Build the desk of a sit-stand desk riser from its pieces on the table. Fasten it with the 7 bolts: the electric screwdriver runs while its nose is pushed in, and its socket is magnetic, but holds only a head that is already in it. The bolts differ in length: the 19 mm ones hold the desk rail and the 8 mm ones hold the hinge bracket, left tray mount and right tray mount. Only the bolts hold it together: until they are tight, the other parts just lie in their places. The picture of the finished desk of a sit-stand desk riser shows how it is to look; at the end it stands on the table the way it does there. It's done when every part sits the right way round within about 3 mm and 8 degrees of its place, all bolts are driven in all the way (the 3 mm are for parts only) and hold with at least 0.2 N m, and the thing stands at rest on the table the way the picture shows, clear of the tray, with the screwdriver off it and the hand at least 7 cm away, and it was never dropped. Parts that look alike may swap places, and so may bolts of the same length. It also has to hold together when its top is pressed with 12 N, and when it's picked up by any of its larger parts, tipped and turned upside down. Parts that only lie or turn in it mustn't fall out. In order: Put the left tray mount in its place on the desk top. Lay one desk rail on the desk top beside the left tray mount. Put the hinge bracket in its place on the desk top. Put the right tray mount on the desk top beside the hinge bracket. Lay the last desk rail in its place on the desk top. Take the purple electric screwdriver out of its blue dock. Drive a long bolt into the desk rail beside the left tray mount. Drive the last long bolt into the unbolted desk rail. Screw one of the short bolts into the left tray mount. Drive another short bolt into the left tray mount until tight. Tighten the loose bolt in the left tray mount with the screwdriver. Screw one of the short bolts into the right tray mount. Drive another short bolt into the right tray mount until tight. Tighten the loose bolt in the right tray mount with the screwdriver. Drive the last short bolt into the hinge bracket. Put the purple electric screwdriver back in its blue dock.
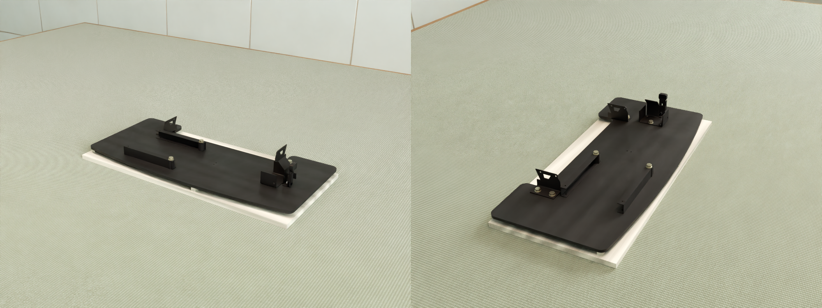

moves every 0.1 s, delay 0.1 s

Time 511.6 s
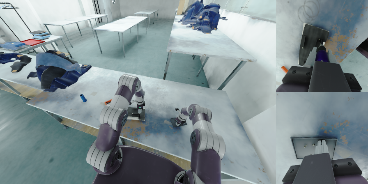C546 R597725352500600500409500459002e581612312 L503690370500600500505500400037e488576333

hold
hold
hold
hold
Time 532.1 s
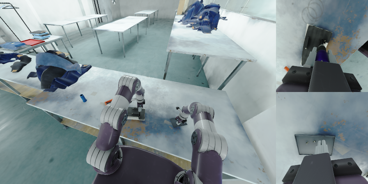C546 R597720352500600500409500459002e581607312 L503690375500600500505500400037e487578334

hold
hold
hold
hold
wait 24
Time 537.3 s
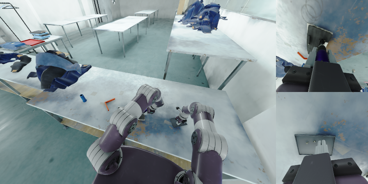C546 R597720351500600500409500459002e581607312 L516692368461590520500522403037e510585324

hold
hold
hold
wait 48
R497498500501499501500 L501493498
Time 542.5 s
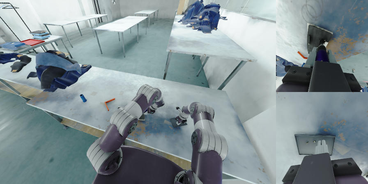C546 R597720351500600500409500459002e581607312 L516692368460589520500522403037e511585324

R494496501502497502500 L502486498500500499500
R490493503504493505500 L505481498499501495500
R486491505506490507500 L508479499497502490500
R483490506507489509500 L510480499496502486500
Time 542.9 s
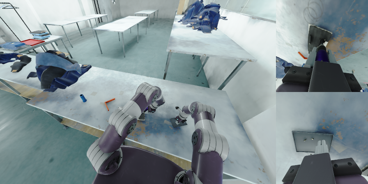C546 R593718353494600505413497451002e581604311 L518685368467592519500520402037e508579322

R481489507508488509500 L511482499495501483500
R480488507509487509500 L511482499495501482500
R480488506510487509500 L511482500495502482500
R480487506510487510500 L511481500495502483500
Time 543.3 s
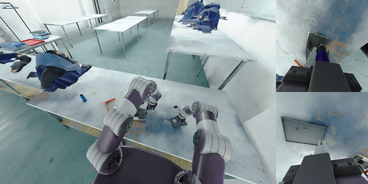C546 R586713356480597515424494436002e581601309 L523678368491599513502513401037e500570321

R480487507511487509500 L512481500495502483500
R480487507512487508500 L512481500495502482500
R480487507512487508500 L511481501496502482500
R480486507512488508500 L511481501496501482500
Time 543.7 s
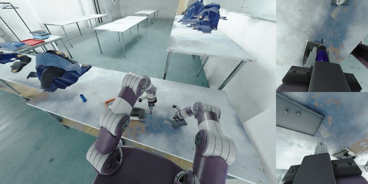C546 R578708359466591524438497422002e581600307 L529671368517598506501505400037e493565322

R480486507512488508500 L511481500495501482500
R481487506513488507500 L511480500495502482500
R481487506514489507500 L511479501496502482500
R481487506514490506500 L511482501496502484500
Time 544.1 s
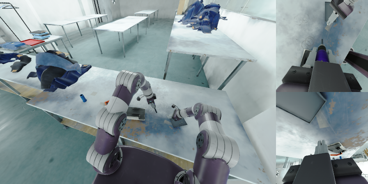C546 R570703362452581533452507413002e581600305 L534663368541591498500498400037e488564323

R482487506513490506500 L510485500496502485500
R484487505510492505500 L509491499497501489500
R488486503506495503500 L508499499499500493500
R492489500503498501500 L506502499
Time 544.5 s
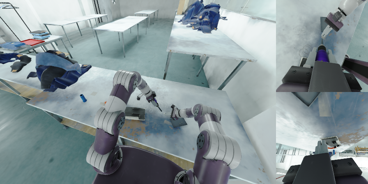C546 R563698365444573539461517410002e580600304 L538660368555584494498494400037e486565324

R496495499
hold
R499499499
hold
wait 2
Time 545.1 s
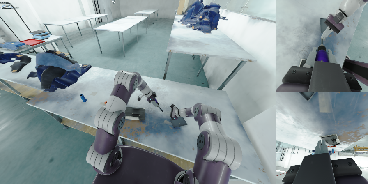C546 R562697365443572539461518410002e580599304 L539661368555583494498495400037e486566325

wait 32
R497495500
R493490501
R492488501
R493489500
R495492499
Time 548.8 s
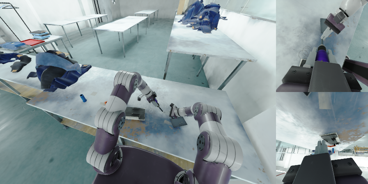C546 R560693366443573539461518410002e578595304 L539661368555583494498494400037e486566325

R497495499
R498496499
R498496500
R497496499
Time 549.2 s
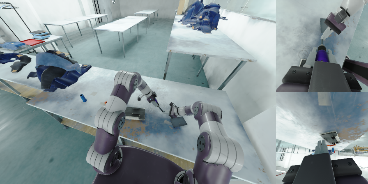C546 R559691366443573539461518410002e577594303 L539661368555583494497494400037e486566325

R497496499
R497495499
R497495499 L500500498500500499500
hold
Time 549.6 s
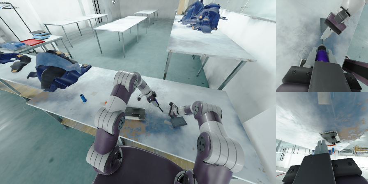C546 R558690366444573539461518410002e576593303 L538660368555583494497494400037e486565325

R498496500
hold
hold
R498497499
